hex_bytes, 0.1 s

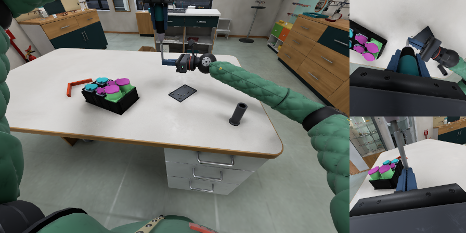R -51 274 645, -96 9 28, 28 1 96, 2. L -61 123 649, 1 100 0, 99 0 -10, 36. Base. Camera 446, 0 72 70, 100 0 0

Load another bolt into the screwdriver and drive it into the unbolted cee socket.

800800800800800800E6B800800800800800800BA4800800800
